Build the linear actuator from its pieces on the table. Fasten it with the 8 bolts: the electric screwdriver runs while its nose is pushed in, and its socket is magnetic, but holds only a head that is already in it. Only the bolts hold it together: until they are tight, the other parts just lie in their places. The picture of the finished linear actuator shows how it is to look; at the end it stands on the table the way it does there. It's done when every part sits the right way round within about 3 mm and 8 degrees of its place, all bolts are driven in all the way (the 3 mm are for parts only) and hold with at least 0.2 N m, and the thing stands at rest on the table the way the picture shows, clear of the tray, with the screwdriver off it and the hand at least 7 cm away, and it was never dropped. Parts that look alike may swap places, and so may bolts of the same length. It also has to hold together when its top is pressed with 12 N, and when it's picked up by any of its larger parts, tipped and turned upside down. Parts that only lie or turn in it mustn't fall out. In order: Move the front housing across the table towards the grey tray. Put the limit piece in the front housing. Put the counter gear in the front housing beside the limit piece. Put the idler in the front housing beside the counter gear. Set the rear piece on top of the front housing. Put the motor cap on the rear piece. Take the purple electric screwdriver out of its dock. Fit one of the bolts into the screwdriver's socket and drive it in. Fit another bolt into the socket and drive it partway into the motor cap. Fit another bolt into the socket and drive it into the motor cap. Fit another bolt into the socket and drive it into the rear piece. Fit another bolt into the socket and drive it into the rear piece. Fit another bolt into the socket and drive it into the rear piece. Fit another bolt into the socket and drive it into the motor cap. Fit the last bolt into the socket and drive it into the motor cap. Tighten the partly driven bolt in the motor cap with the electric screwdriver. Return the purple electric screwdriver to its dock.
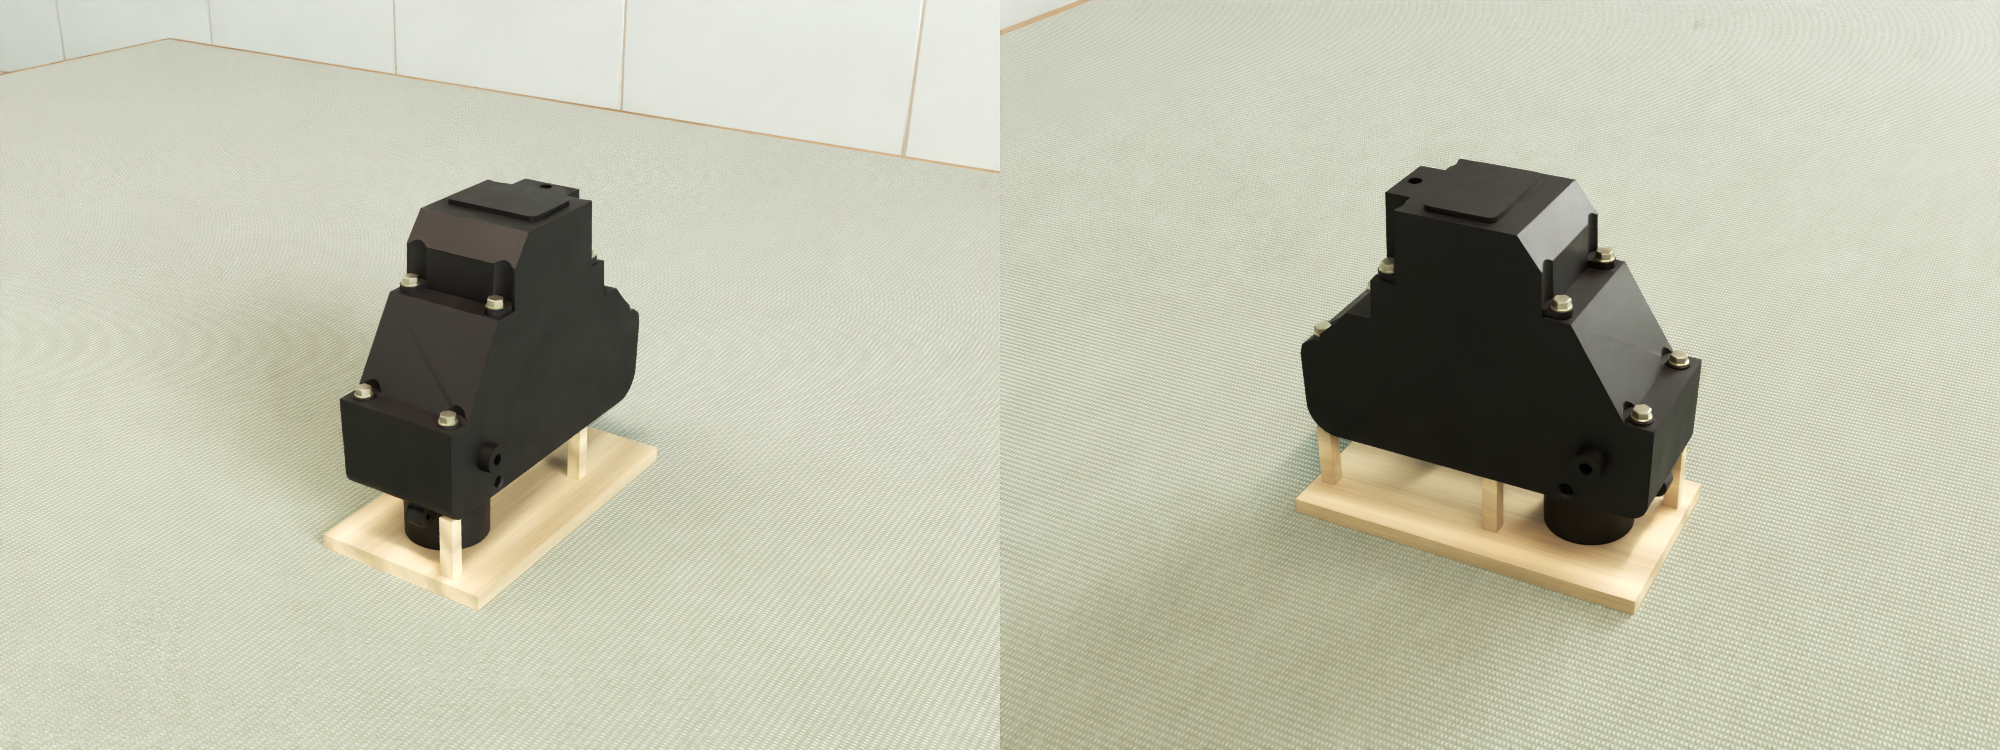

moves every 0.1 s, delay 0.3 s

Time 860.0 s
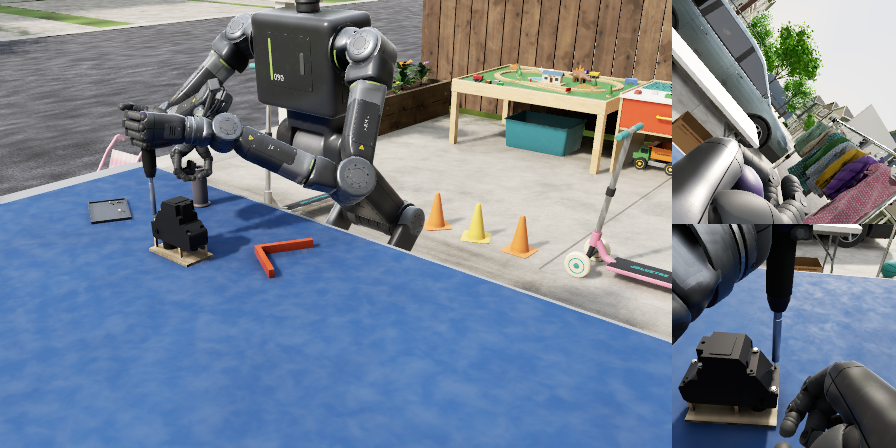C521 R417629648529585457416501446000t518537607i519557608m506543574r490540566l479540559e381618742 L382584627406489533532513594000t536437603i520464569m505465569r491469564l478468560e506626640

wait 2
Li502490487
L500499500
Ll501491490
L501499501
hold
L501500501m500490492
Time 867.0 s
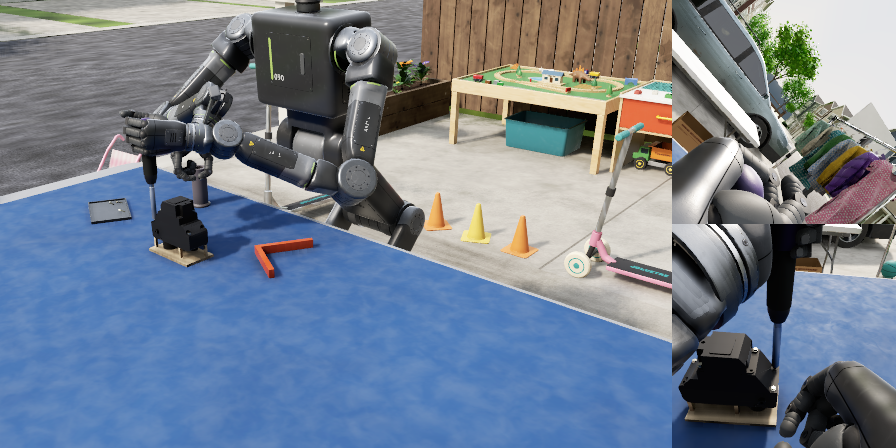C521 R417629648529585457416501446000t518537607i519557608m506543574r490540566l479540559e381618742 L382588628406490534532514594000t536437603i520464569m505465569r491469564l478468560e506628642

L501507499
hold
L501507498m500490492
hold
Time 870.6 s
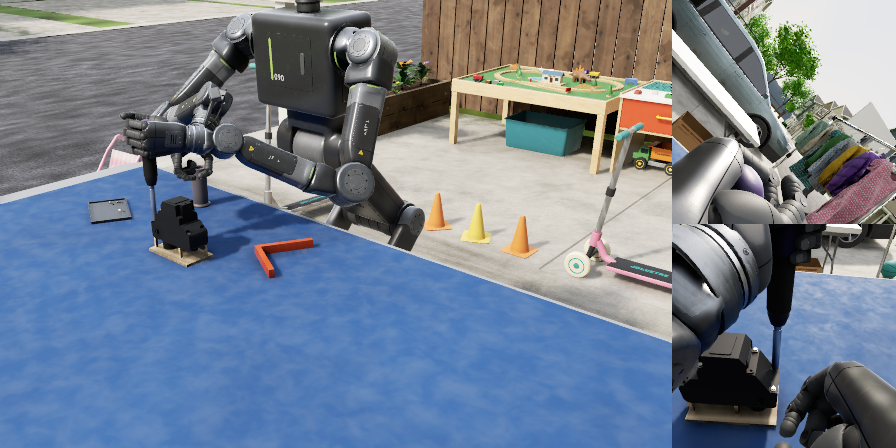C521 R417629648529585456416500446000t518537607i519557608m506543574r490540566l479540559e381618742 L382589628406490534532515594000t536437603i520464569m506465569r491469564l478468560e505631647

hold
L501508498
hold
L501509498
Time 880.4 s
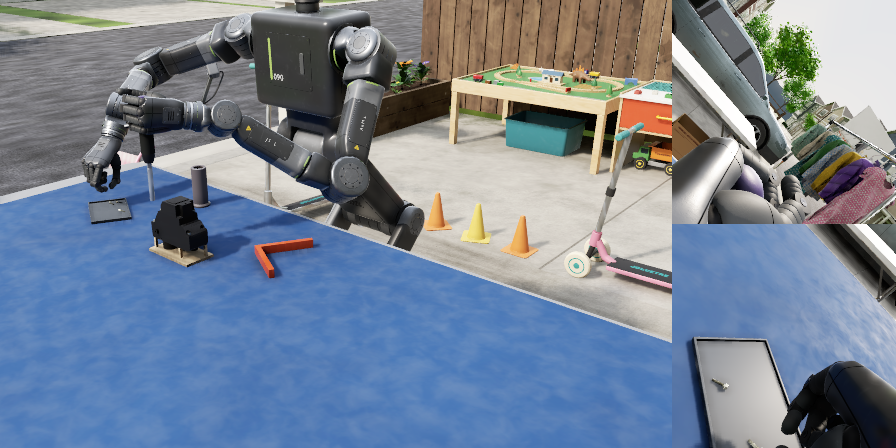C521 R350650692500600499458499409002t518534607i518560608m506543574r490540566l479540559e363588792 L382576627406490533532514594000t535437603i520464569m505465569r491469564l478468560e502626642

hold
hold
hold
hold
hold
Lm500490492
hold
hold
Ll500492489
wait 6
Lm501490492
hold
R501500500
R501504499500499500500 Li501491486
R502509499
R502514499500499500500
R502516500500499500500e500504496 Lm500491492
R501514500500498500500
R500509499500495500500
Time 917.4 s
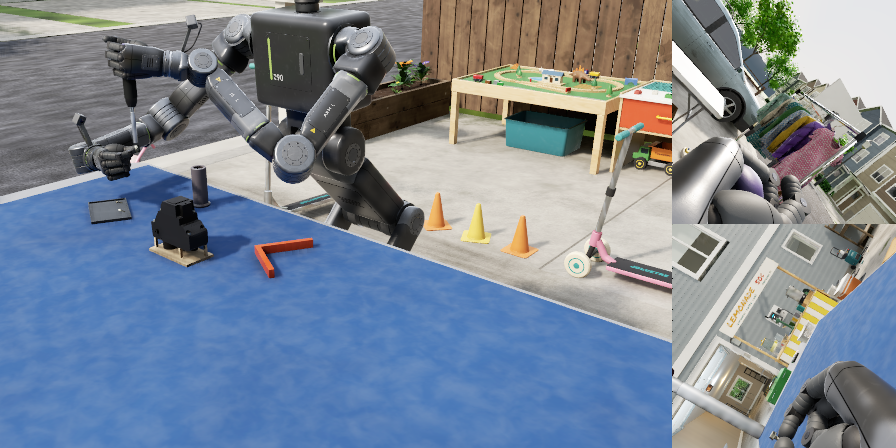C521 R380615664597480488488500401000t518541606i519553607m507544569r490541562l478540555e377619759 L365556672412489546544513589000t535437603i520464569m505465569r491469564l478468559e473615647

Li502491486
hold
Lm501491491
Lr500490490
hold
hold
Lm500490492
hold
hold
hold
Lm499490492
hold
hold
Lr499490491
hold
hold
Li501490487
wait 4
Lr498490490l499492490
hold
hold
Lr499490490
Lm501491492l500492490
hold
hold
hold
Ll501492489
hold
Lr500490490
hold
Lm499491492
hold
hold
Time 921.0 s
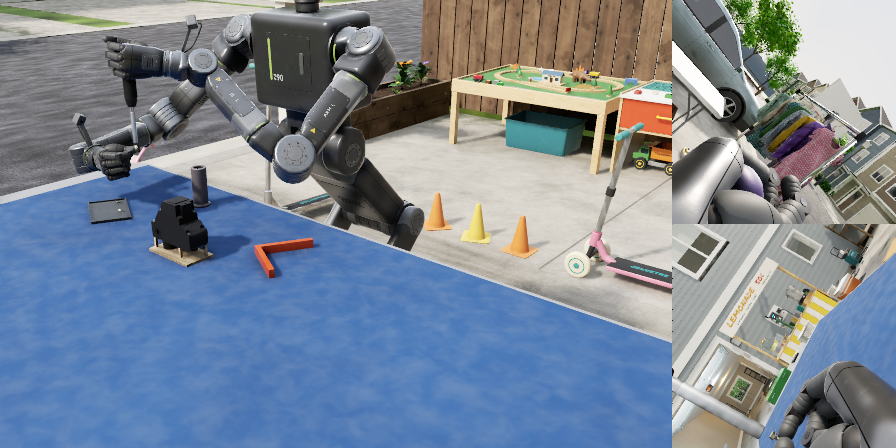C521 R380615664597480488488500401000t518541606i519553607m507544569r490541562l478540555e377619759 L365556672412489546544513589000t536437603i520464569m505465569r491469564l478468559e473615647

Lr499490490
hold
hold
hold
hold
Li502491486
hold
hold
Lm500491491l500493489
hold
hold
hold
Lm500490492
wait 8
Lr498490490
Li501490487
hold
Lr499490490
hold
Ll501492490
hold
hold
hold
hold
hold
hold
Lr500490490
hold
hold
Ll500492489
hold
hold
hold
hold
hold
hold
Lr499490490
hold
hold
Ll500492490
hold
R501498500499501501500
R501497501498502501500
R501496501497502501500
R501496502496502501500
R502496501495502501500 Li502491487
R502496501496502501500
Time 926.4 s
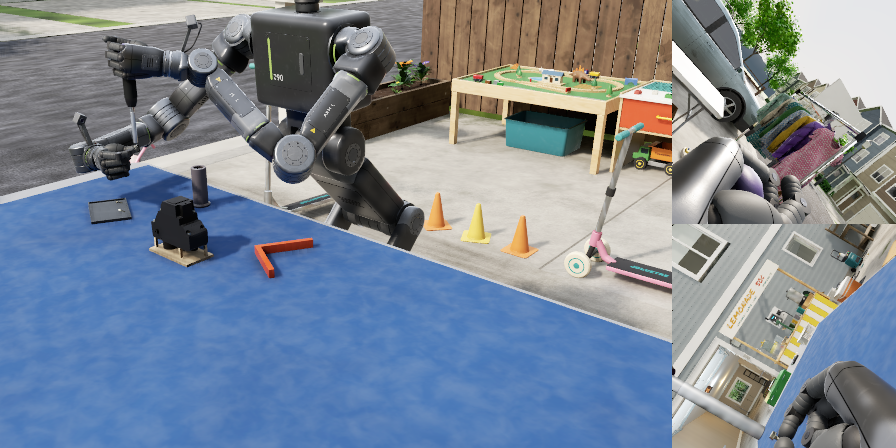C521 R380614663597481487486499401000t518541606i519553607m507544569r490541562l478540555e377619760 L365556672412489546544513589000t535437603i520464569m505465569r491469564l478468559e473615647

R502496501
R501497501499501500500
Lr498490491
R501498500
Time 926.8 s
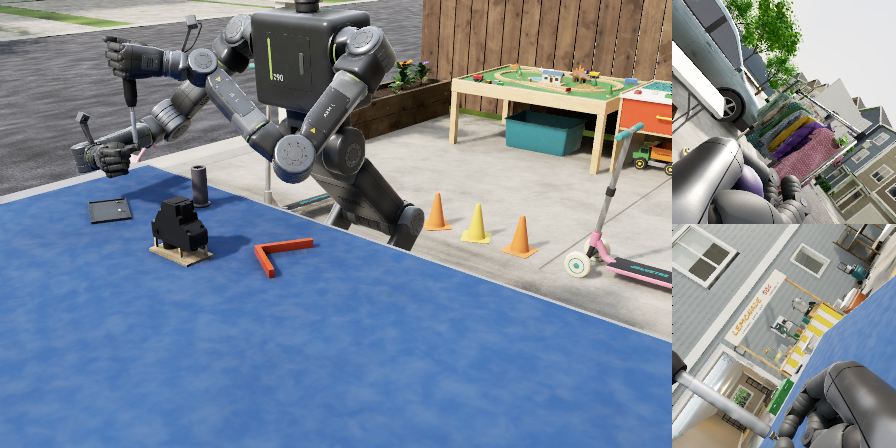C521 R380613664597481485484493402000t518541606i519553607m507544569r490541562l478540555e378620760 L365556672412489546544513589000t536437603i520464569m505465569r491469564l478468559e473615647

R502497500
hold
Lr499490490
R501498500
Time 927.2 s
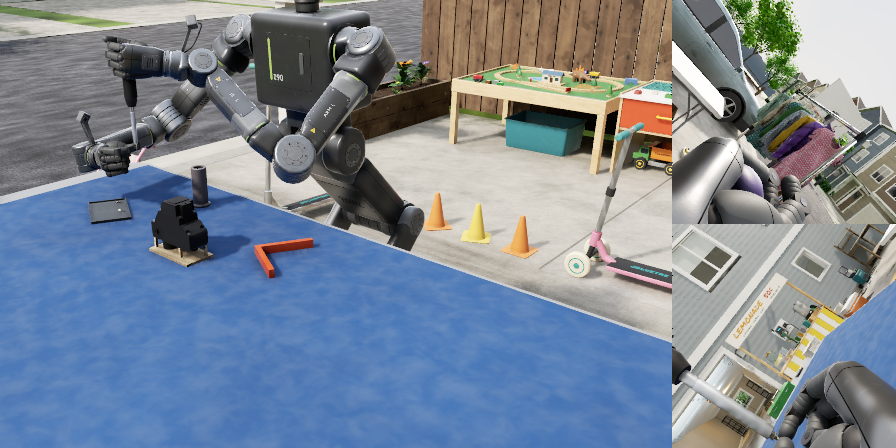C521 R380613664597481485483492402000t518541606i519553607m507544569r490541562l478540555e379620761 L365556672412489546544513589000t536437603i520464569m505465569r490469565l478468560e473615647

hold
R501497500
Ll500493489
hold
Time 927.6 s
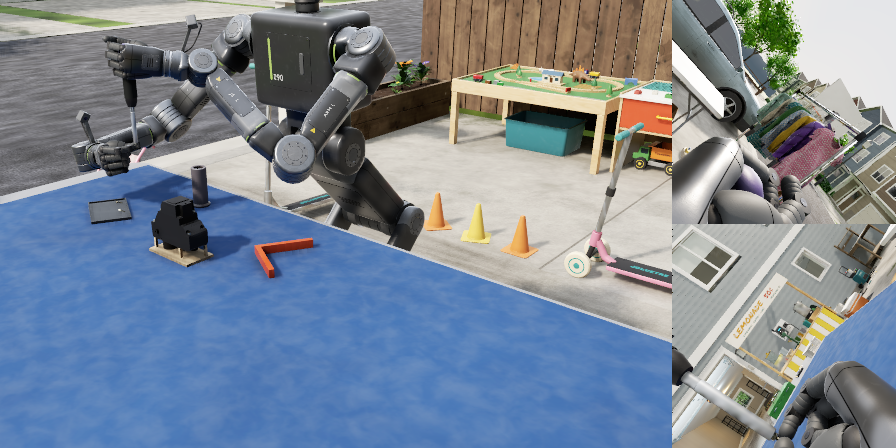C521 R380612664597481485483492402000t518540606i519553607m507544569r490541562l478540555e379620761 L365556672412489546544512589000t536437603i520464569m505465569r491469565l478468560e473615647

Lr500490490
R501500500
hold
hold
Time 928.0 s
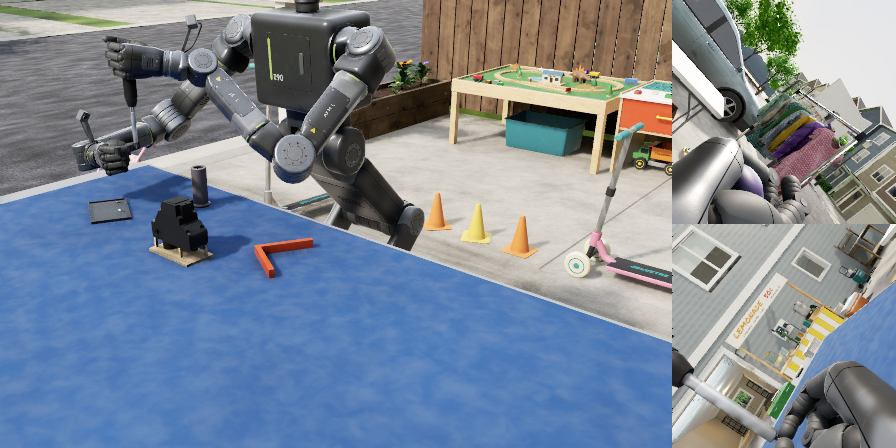C521 R380612664597481485483492402000t518540606i519553607m507544569r490541562l478540555e378620761 L365556672412489546544512589000t536437603i520464569m505465569r491469564l478468559e473615647

R502498500
hold
R502498501
R502498501 Lr499490490
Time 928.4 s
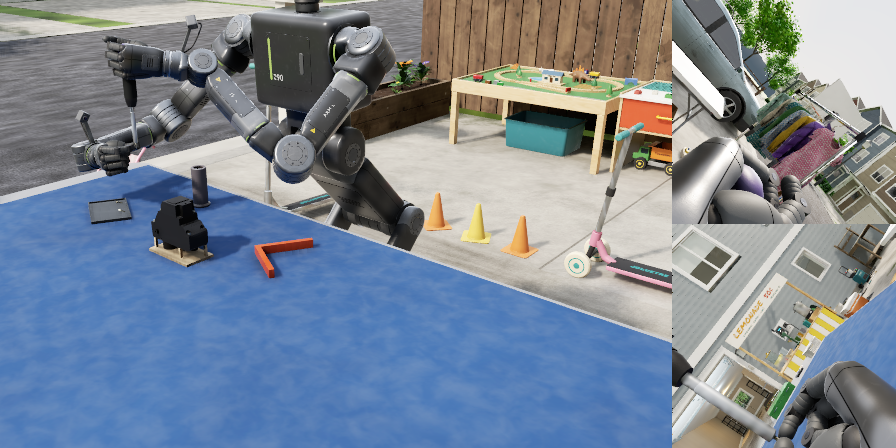C521 R380612664597481485483492402000t518540606i519553607m507544569r490541562l478540555e378620761 L365556672412489546544513589000t536437603i520464569m505465569r491469564l478468559e473615647

Li501490487
hold
hold
R501500500
R501502500
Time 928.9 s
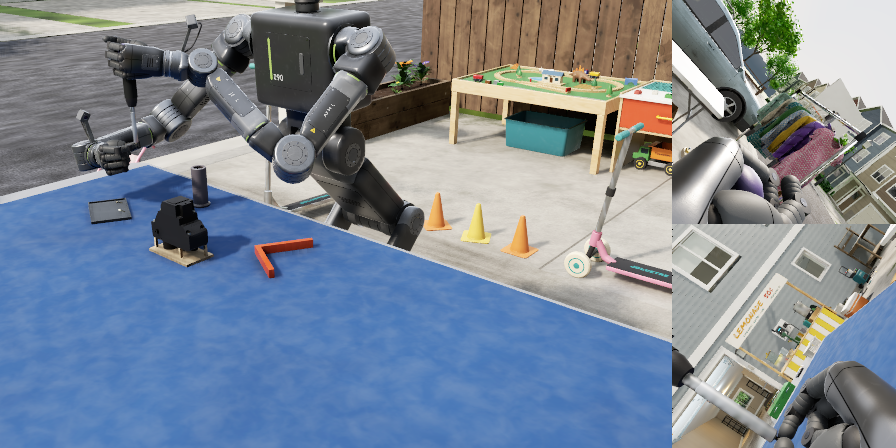C521 R380612664597481485483492402000t518540606i519554607m507544569r490541562l478540555e378620761 L365556672412489546544512589000t535437603i520464569m505465569r491469564l478468559e473615647

R502505500 Ll501492489
R502506500
R502506500
R501504500 Ll499490489
Ri500499500
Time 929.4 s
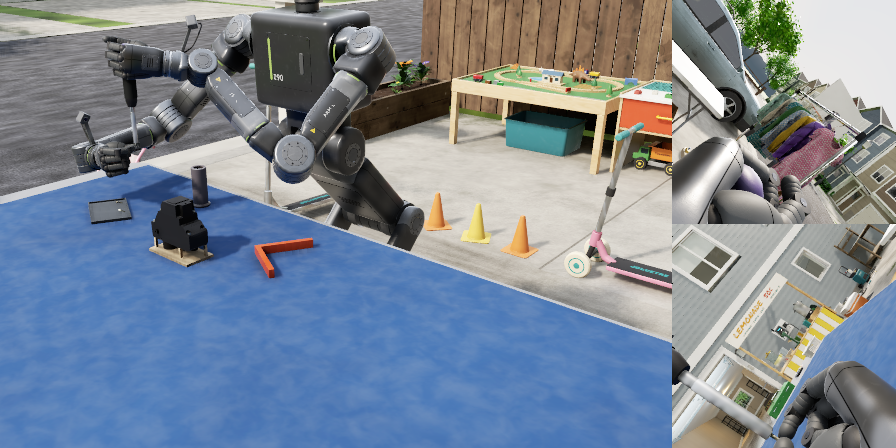C521 R380614664597481485483492402000t518540606i519554607m507544569r490541562l478540555e379621761 L365556672412489546544512589000t535437603i520464569m505465569r491469564l478468559e473615647

hold
hold
hold
Rt500501499
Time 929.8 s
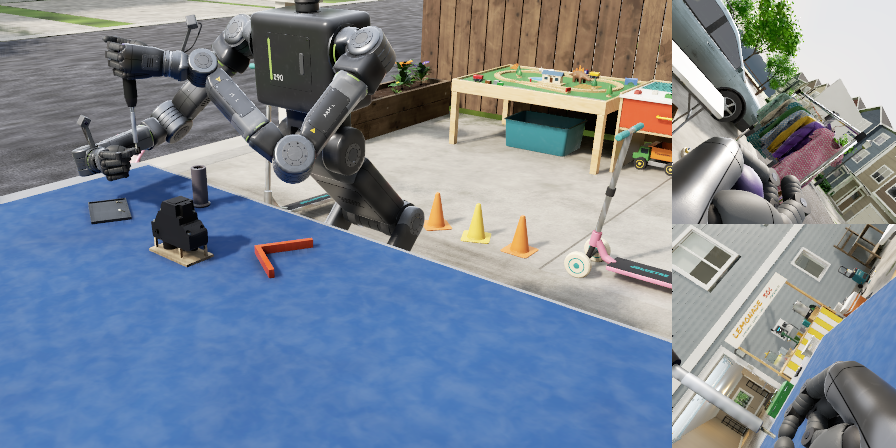C521 R380615664597481485483492402000t518541606i519553607m507544569r490541562l478540555e379621760 L365556672412489546544512589000t535437603i520464569m505465569r491469564l478468559e473615647

hold
hold
Lr498490490
hold
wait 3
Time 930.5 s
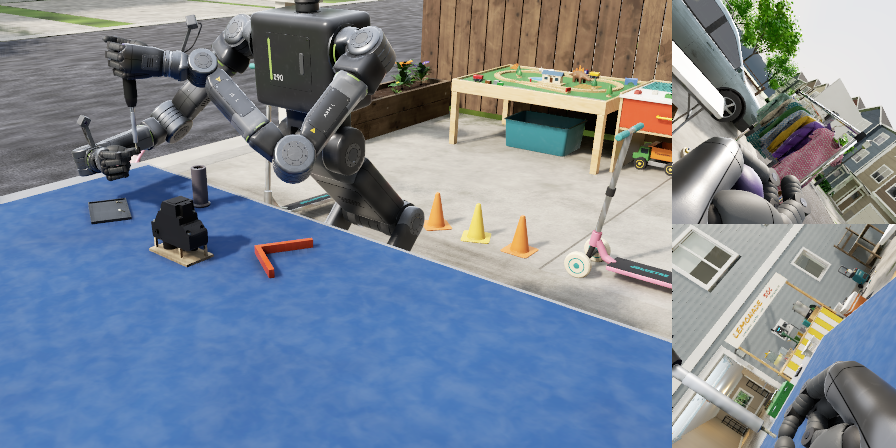C521 R380615664597481485483492402000t518541606i519553607m507544569r490541562l478540555e379621760 L365556672412489546544513589000t535437603i520464569m505465569r491469564l478468559e473615647

Li502491486r499490490
hold
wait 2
Lr500490490
Ll500490488
